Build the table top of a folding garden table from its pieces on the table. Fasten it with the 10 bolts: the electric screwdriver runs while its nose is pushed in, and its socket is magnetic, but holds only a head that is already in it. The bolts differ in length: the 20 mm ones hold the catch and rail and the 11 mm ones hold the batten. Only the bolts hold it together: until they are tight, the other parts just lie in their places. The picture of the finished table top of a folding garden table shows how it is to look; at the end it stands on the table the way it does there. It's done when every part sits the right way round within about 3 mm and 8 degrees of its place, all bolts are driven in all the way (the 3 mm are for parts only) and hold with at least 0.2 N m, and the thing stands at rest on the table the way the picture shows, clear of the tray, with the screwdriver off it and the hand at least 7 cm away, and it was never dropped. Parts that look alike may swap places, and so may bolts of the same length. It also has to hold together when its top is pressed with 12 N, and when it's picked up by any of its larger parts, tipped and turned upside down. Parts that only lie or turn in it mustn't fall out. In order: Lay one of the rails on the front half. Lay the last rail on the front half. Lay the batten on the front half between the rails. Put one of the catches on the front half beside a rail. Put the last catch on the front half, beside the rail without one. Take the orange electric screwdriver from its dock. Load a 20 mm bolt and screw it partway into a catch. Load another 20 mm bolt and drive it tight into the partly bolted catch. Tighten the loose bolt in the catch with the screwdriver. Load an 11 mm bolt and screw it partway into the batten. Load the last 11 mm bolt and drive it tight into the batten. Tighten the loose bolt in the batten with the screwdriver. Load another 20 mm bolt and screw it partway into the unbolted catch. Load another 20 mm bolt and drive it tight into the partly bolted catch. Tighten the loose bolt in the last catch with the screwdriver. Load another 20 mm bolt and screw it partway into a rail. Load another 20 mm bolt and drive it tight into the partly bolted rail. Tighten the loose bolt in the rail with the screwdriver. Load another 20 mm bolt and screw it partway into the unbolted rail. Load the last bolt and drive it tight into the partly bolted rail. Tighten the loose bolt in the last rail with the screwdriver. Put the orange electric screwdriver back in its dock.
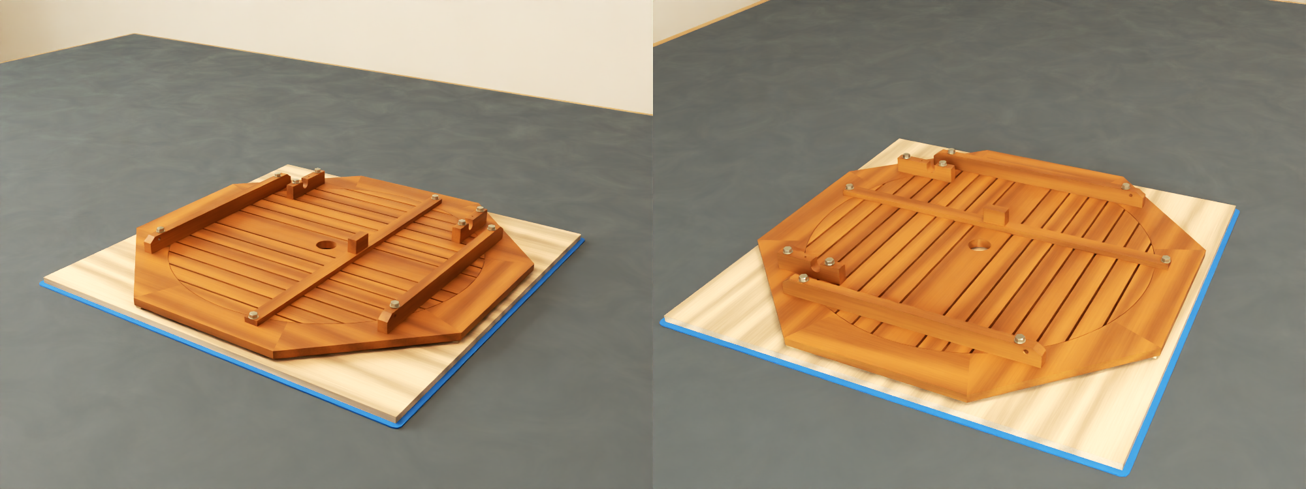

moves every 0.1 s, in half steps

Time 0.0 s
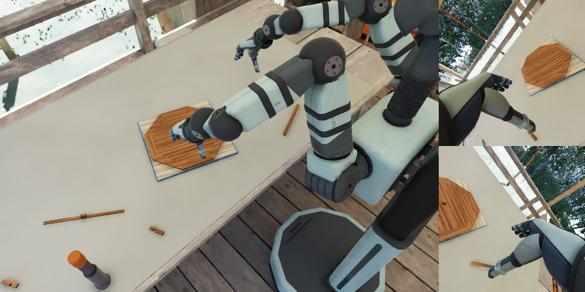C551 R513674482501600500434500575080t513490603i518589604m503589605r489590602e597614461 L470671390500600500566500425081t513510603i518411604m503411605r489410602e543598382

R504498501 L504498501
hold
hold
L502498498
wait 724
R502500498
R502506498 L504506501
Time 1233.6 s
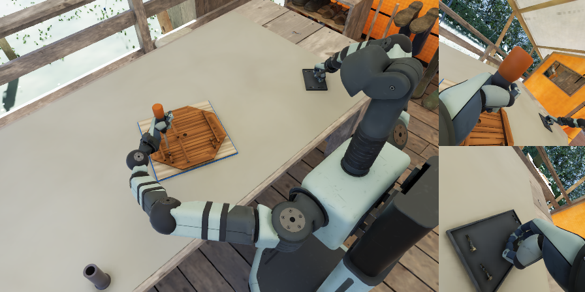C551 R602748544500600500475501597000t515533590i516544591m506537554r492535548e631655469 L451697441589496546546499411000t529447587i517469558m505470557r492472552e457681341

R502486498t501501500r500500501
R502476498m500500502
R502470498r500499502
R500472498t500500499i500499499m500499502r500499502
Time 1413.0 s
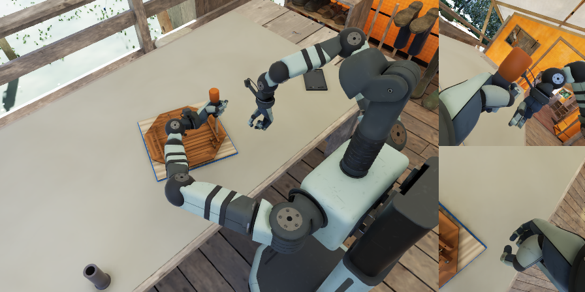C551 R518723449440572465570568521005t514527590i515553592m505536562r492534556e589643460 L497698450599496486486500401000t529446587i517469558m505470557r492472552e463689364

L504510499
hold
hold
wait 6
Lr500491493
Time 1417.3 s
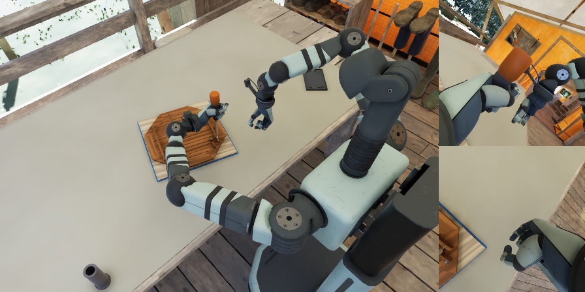C551 R518723449440572465570568521005t514527590i515553592m505536562r492534556e589643460 L497701450599496485485499401000t529446587i517469558m504470557r492472551e463690364

L502498498i501492490
Lm501491491
L502498496
hold
L502498498
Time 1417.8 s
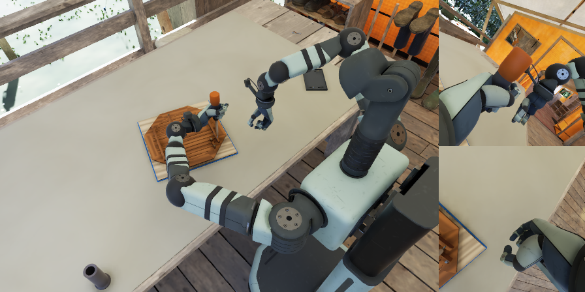C551 R518723449440572465570568521005t514527590i515553592m505536562r492534556e589643460 L497701450599496485485499401000t529446587i517469558m505470557r492472551e463690364

hold
hold
L502498498m500491491
hold
hold
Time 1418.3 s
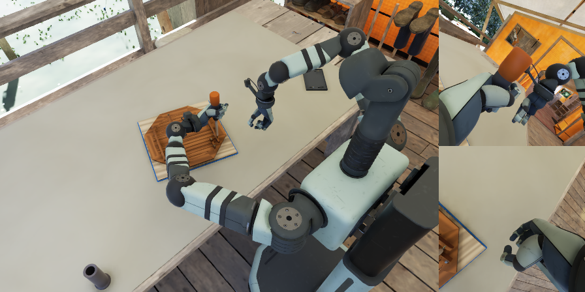C551 R518723449440572465570568521005t514527590i515553592m505536562r492534556e589643460 L497701450599496485485499401000t529446587i517469558m505470557r492472551e464690365

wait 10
Lm499491491
hold
hold
Lm500491491
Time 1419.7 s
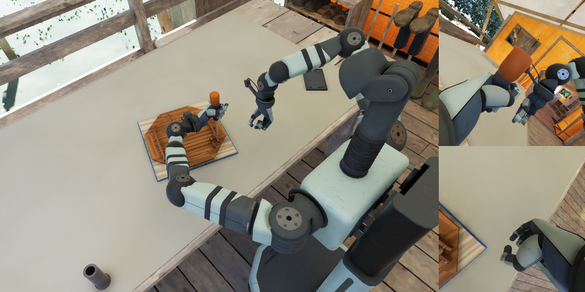C551 R518723449440572465570568521005t514527590i515553592m505536562r492534556e589643460 L497701450599496485485499401000t529446587i517469558m504470557r492472551e464690365

hold
hold
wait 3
Lm501491491
hold
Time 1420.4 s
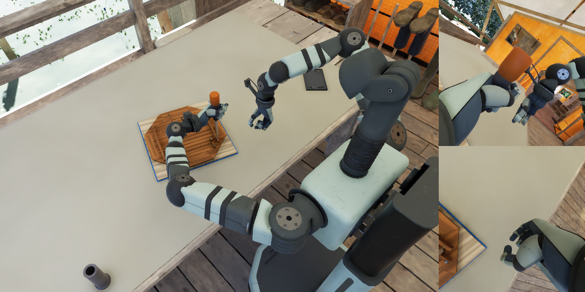C551 R518723449440572465570568521005t514527590i515553592m505536562r492534556e589643460 L497701450599496485485499401000t529446587i517469558m504470557r492472551e464690365

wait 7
L502500498m500491491
L504502499
L504504497
L504506497
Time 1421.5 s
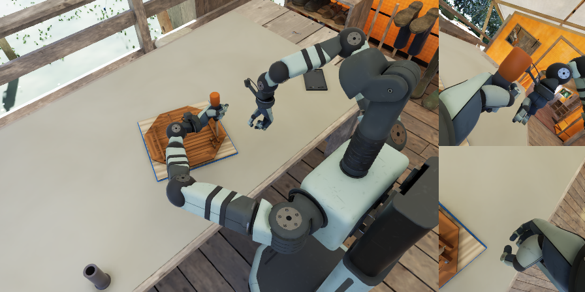C551 R518723449440572465570568521005t514527590i515553592m505536562r492534556e589643460 L497702450599496485485500401000t529446587i517469558m505470557r492472551e464691365

L502508498
L502506498
L502504498r500490494
L502502498
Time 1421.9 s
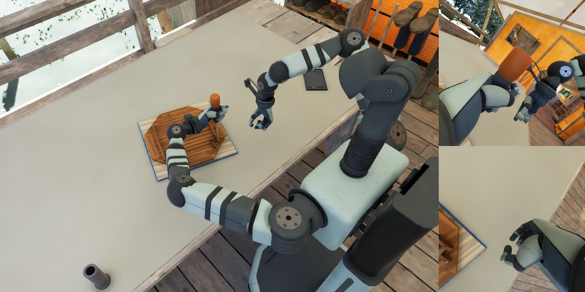C551 R518723449440572465570568521005t514527590i515553592m505536562r492534556e589643460 L497703450599496485485500401000t529446587i517469558m505470557r492472551e464692365

Li501493489
L502502498
Lm499491491r499491493
L502498498
hold
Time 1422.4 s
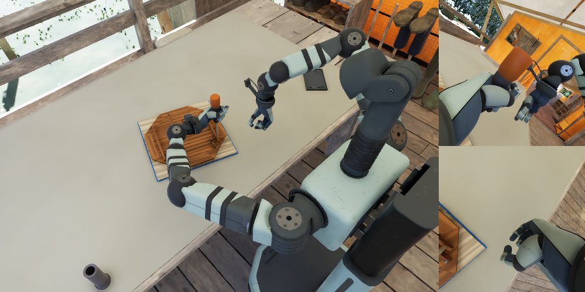C551 R518723449440572465570568521005t514527590i515553592m505536562r492534556e589643460 L497704450599497485485500401000t529446587i517469558m504470557r492472552e464692365

hold
Lm500491491
hold
hold
hold
Lm501491491
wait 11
Lm499491491
hold
hold
Li501492490
hold
hold
Lr499491493
Lm501491491
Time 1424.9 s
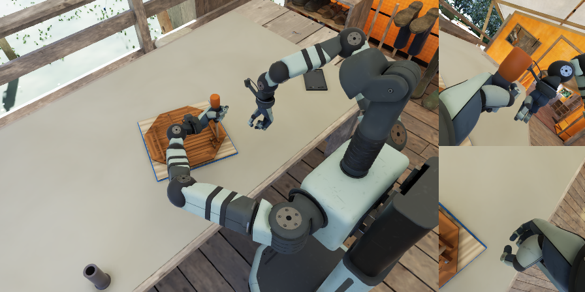C551 R518723449440572465570568521005t514527590i515553592m505536562r492534556e589643460 L497704450599496485485500401000t529446587i517469558m505470557r492472551e464692365

hold
Li502492490
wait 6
Li501492490
hold
hold
L502500498m499491491
L502504498500500500500
L502506498
L502506498498500498500m500491491
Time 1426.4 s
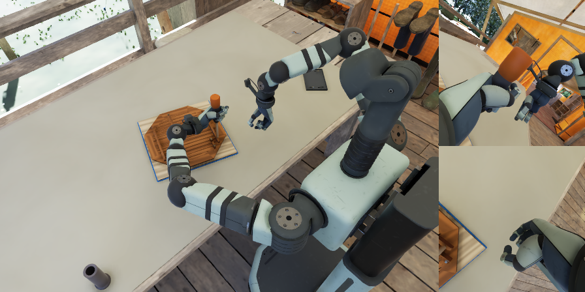C551 R518723449440572465570568521005t514527590i515553592m505536562r492534556e589643460 L497704450599497485485500401000t529446587i517469558m504470557r492472551e464692365

hold
L500506500
L502506498
hold
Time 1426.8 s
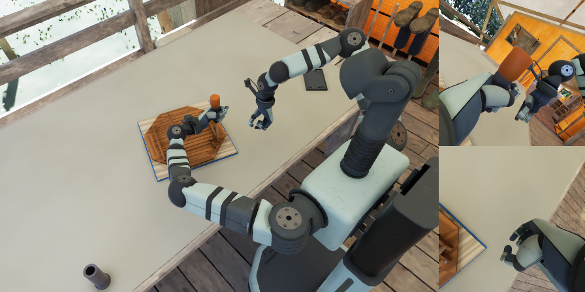C551 R518723449440572465570568521005t514527590i515553592m505536562r492534556e589643460 L497704450599496485485500401000t529446587i517469558m504470557r492472551e464693365

hold
L502506498
hold
L502506498
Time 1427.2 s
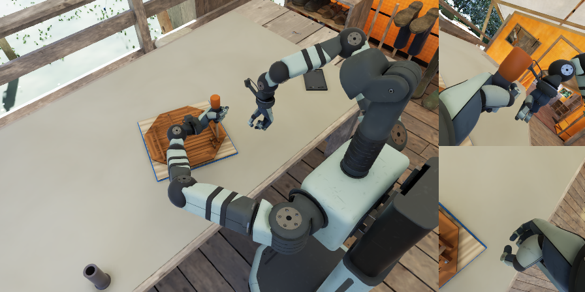C551 R518723449440572465570568521005t514527590i515553592m505536562r492534556e589643460 L498705450599496485485500401000t529446587i517469558m504470557r492472551e464693365

L502506500
Li501492489
L500506498
L500506498
